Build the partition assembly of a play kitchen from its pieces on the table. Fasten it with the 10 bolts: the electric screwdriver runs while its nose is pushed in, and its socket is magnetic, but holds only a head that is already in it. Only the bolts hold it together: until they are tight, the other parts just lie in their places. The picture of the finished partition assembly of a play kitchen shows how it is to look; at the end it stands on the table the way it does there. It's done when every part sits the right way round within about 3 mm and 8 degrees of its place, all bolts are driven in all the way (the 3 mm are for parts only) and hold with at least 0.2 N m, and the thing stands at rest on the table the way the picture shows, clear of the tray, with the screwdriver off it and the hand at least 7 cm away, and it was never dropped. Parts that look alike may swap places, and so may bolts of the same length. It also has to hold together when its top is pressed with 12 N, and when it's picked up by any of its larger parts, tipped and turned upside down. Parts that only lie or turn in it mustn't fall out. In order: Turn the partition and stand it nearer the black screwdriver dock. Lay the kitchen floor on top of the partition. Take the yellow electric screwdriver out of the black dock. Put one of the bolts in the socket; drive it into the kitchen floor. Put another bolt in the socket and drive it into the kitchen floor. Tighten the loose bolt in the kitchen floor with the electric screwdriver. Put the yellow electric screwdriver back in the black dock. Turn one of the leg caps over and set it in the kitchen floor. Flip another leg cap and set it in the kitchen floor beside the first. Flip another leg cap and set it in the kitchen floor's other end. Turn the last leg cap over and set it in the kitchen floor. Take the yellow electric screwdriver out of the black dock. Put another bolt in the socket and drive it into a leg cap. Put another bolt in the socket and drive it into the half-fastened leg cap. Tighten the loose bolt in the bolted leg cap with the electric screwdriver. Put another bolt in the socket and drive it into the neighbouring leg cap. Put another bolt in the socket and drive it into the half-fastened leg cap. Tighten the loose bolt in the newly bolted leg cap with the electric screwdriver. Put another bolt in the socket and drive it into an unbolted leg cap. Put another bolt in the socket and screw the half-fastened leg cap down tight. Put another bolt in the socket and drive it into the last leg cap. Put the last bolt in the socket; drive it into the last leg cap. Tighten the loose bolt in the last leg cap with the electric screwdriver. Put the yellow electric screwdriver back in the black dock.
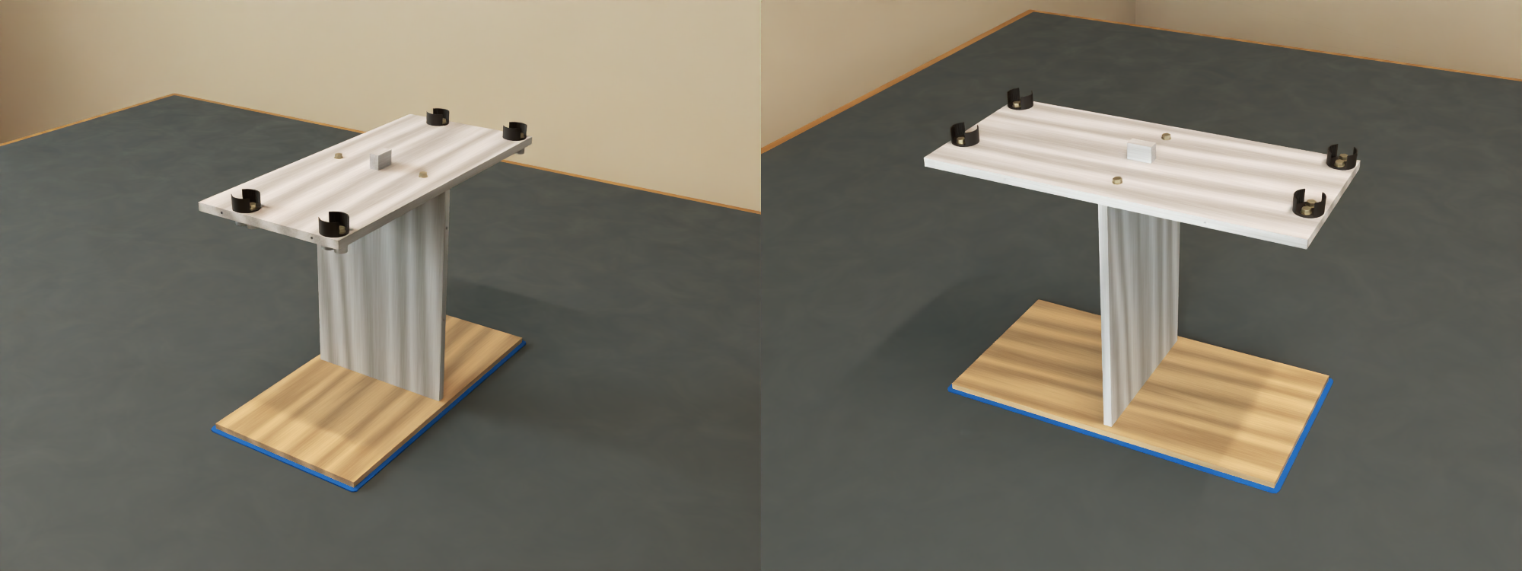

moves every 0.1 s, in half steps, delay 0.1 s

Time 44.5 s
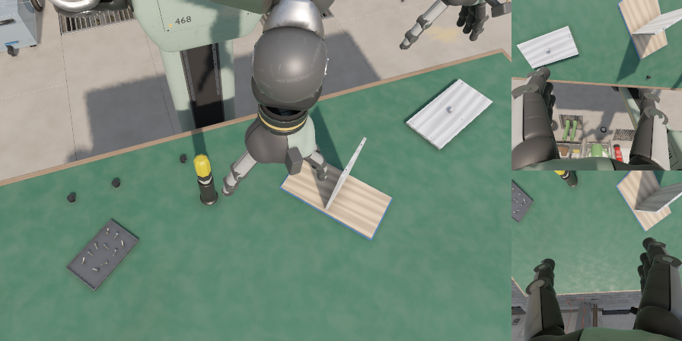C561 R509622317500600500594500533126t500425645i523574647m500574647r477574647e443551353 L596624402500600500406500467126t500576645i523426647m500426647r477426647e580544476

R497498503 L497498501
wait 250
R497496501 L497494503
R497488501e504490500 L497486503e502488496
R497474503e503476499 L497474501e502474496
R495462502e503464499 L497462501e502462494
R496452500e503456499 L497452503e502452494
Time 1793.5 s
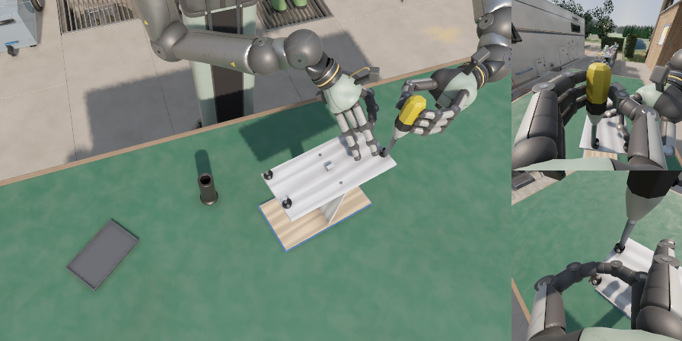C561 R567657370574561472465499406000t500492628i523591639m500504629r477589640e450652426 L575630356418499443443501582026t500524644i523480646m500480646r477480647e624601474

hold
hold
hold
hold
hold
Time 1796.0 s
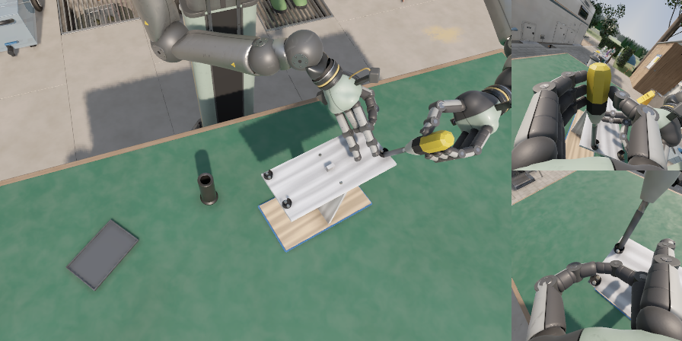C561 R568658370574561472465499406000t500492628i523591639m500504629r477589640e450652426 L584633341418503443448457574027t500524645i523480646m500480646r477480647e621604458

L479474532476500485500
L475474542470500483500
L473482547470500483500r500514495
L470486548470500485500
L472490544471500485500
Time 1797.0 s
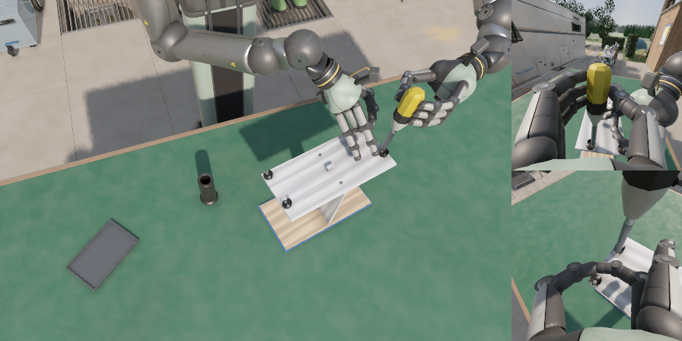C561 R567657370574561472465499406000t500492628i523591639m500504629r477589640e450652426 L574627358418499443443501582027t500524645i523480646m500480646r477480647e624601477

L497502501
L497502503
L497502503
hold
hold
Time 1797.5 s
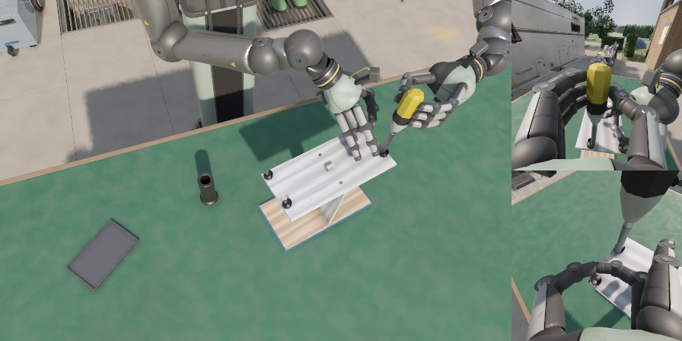C561 R567657370574561472465499406000t500492628i523591639m500504629r477589640e450652426 L574629358418499443443501582027t500524645i523480646m500480646r477480647e624601477

hold
hold
L497498503
hold
hold
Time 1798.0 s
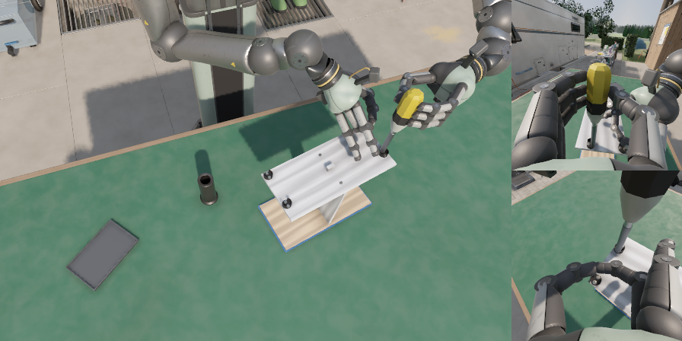C561 R567657370574561472465499406000t500492628i523591639m500504629r477589640e450652426 L574629358418499443443501582027t500524645i523480646m500480646r477480647e624601477

Lt500475489
hold
hold
hold
hold
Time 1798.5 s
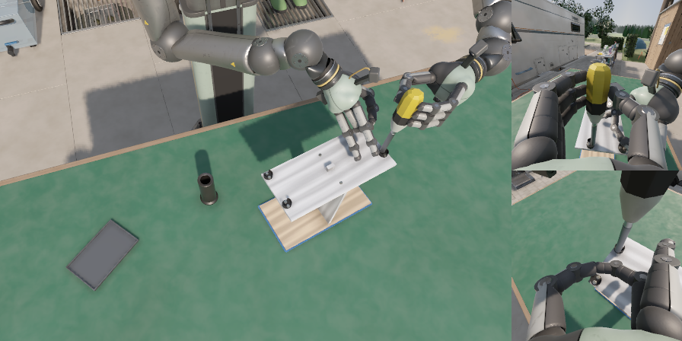C561 R567657370574561472465499406000t500492628i523591639m500504629r477589640e450652426 L574629358418499443443501582026t500524645i523480646m500480646r477480647e624601477

hold
hold
hold
hold
hold
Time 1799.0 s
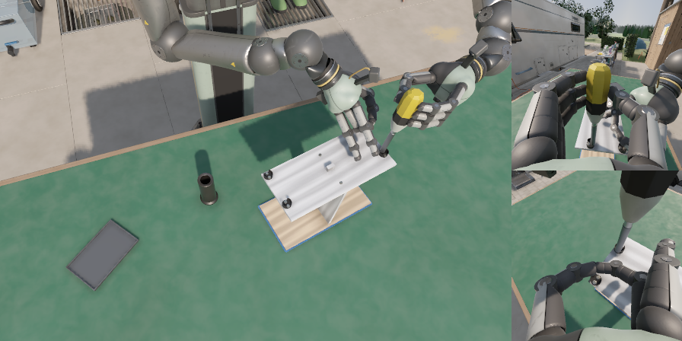C561 R567657370574561472465499406000t500492628i523591639m500504629r477589640e450652426 L574629358418499443443501582026t500524644i523480646m500480646r477480647e624601477

hold
hold
hold
hold
hold
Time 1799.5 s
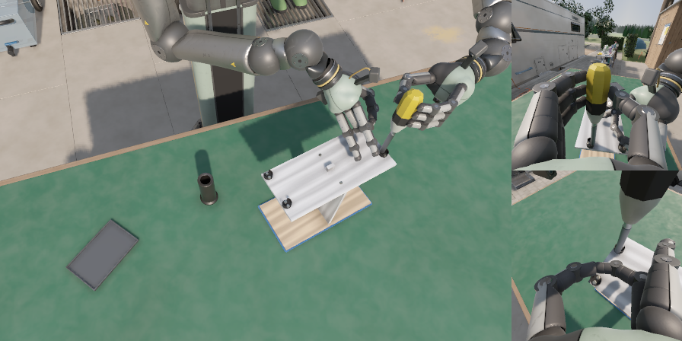C561 R567657370574561472465499406000t500492628i523591639m500504629r477589640e450652426 L574629358418499443443501582026t500524644i523480646m500480646r477480647e624601477

hold
hold
hold
hold
hold
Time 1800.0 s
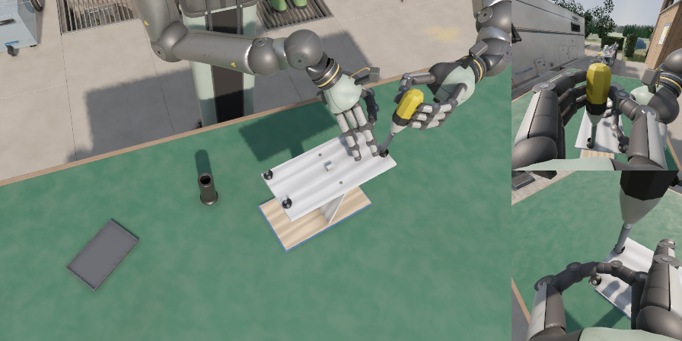C561 R567657370574561472465499406000t500492628i523591639m500504629r477589640e450652426 L574629358418499443443501582026t500524644i523480646m500480646r477480647e624601477

hold
hold
L497498501
L497500501r500515495
L495502502
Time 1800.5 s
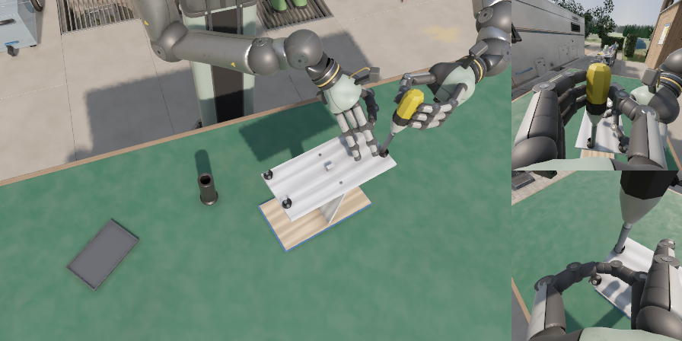C561 R567657370574561472465499406000t500492628i523591639m500504629r477589640e450652426 L574629358418499443443501582026t500524644i523480646m500480646r477480647e624601477

hold
hold
hold
hold
hold
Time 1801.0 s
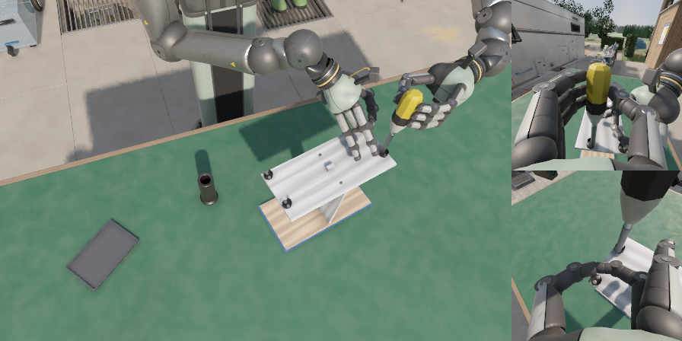C561 R567657370574561472465499406000t500492628i523591639m500504629r477589640e450652426 L574629358418499443443502582026t500524644i523480646m500480646r477480647e624601477

hold
Lt500476490
hold
hold
hold
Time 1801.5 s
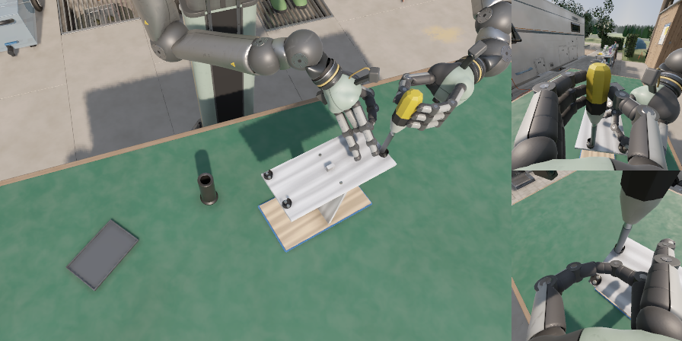C561 R567657370574561472465499406000t500492628i523591639m500504629r477589640e450652426 L574629358418499443443501582026t500524644i523480646m500480646r477480647e624601477

hold
hold
hold
hold
hold
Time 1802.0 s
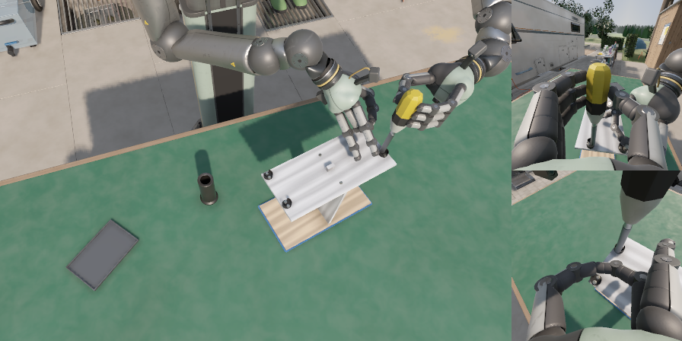C561 R567657370574561472465499406000t500492628i523591639m500504629r477589640e450652426 L574629358418499443443501582026t500524644i523480646m500480646r477480647e624601477

hold
hold
hold
hold
hold
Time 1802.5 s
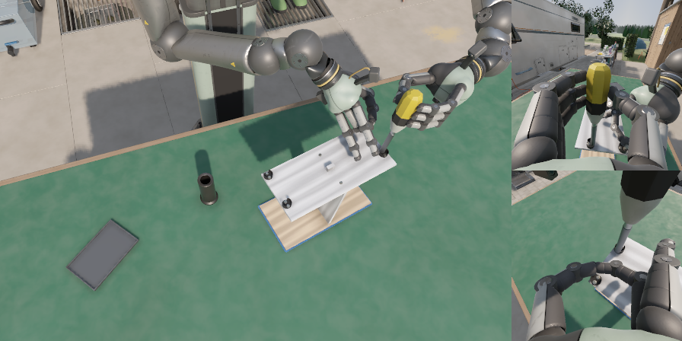C561 R567657370574561472465499406000t500492628i523591639m500504629r477589640e450652426 L574629358418499443443501582026t500524644i523480646m500480646r477480647e624601477

hold
hold
hold
hold
hold
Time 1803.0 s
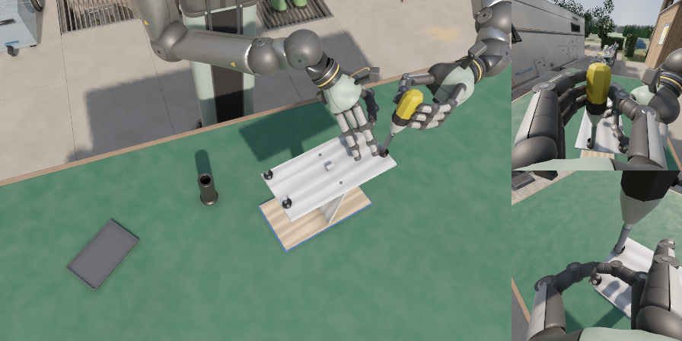C561 R567657370574561472465499406000t500492628i523591639m500504629r477589640e450652426 L574629358418499443443501582026t500524644i523480646m500480646r477480647e624601477

hold
hold
hold
hold
hold
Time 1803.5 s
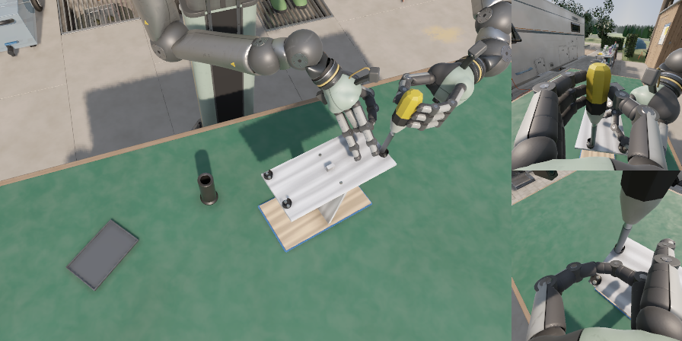C561 R567657370574561472465499406000t500492628i523591639m500504629r477589640e450652426 L574629358418499443443501582026t500524644i523480646m500480646r477480647e624601477

hold
hold
hold
L497502501
L497504501
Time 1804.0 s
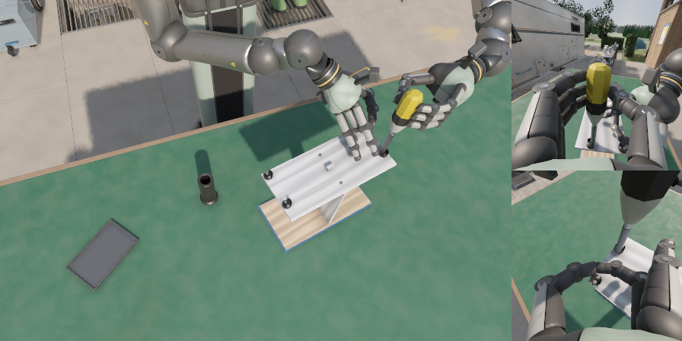C561 R567657370574561472465499406000t500492628i523591639m500504629r477589640e450652426 L574629358418499443443501582026t500524644i523480646m500480646r477480647e624601477

L497508501
L497510501
L497510503
hold
hold
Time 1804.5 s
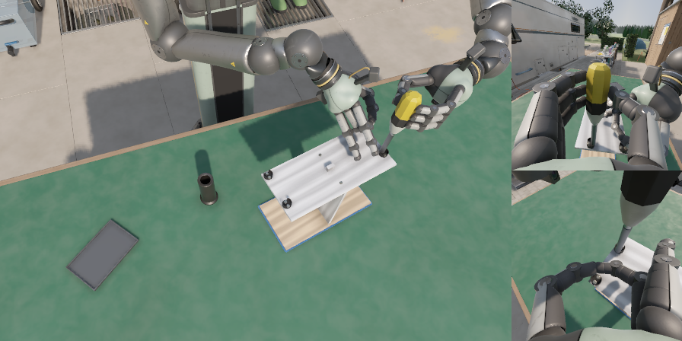C561 R567657370574561472465499406000t500492628i523591639m500504629r477589640e450652426 L574630358418499443443502582026t500524644i523479646m500480646r477480647e624602476

L499506502
hold
hold
hold
L497506501
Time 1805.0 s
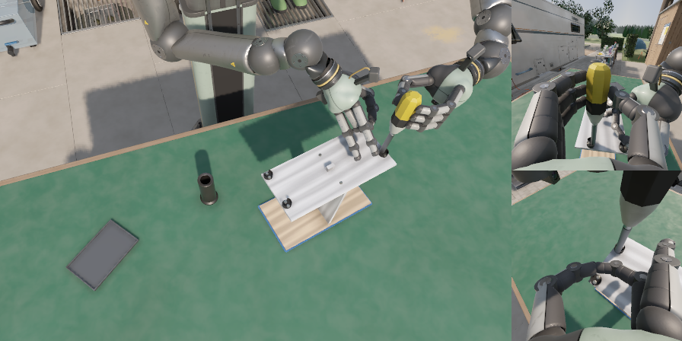C561 R567657370574561472465499406000t500492628i523591639m500504629r477589640e450652426 L574630358418499443443502582026t500524644i523479646m500480646r477480647e624602476

hold
L499508502
hold
hold
hold
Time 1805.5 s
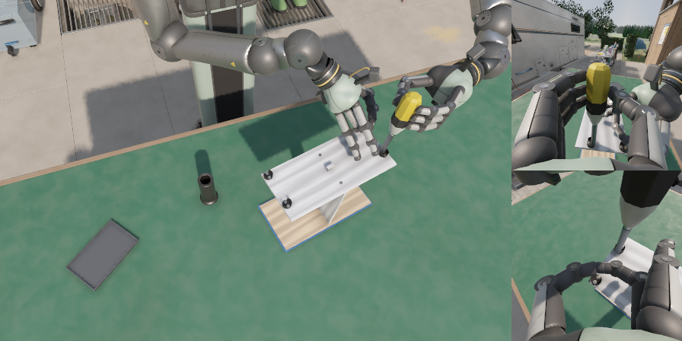C561 R567657370574561472465499406000t500492628i523591639m500504629r477589640e450652426 L574630358418499443443502582026t500524644i523479646m500480646r477480647e624602476

hold
hold
Lt500474489m500510498r500513496
Lm500511497
Lr500514495
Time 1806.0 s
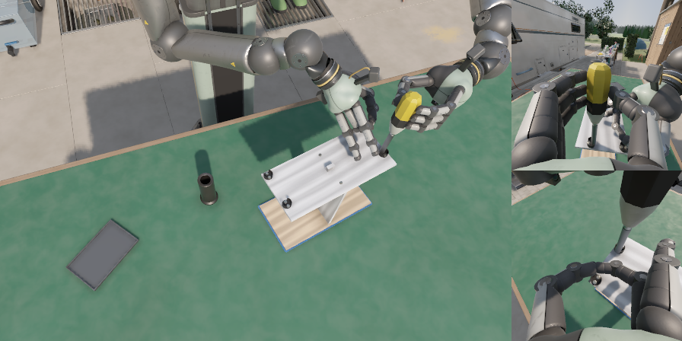C561 R567657370574561472465499406000t500492628i523591639m500504629r477589640e450652426 L574630358418499443443502582027t500524645i523479646m500480646r477480647e624602476

Lm500512496
hold
hold
hold
hold
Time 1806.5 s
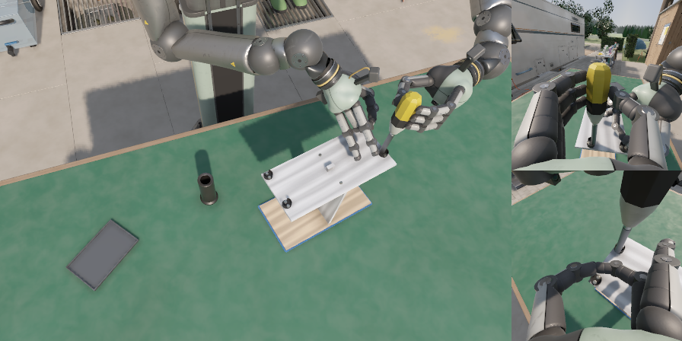C561 R567657370574561472465499406000t500492628i523591639m500504629r477589640e450652426 L574630358418499443443502582027t500524645i523479646m500480646r477480647e624602476

hold
hold
hold
hold
hold
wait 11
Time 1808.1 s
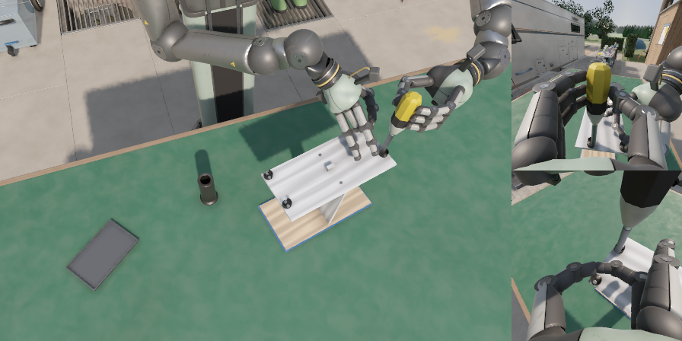C561 R567657370574561472465499406000t500492628i523591639m500504629r477589640e450652426 L574630358418499443443502582027t500524645i523479646m500480646r477480647e624602476

hold
hold
hold
hold
hold
hold
hold
hold
Li500514495
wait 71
R497496501
R497494501 L500504500504500502500
R492490499 L502502495507500503500
R482486496 L505500489511500505500
R467484495498500499500 L508500482516498507500
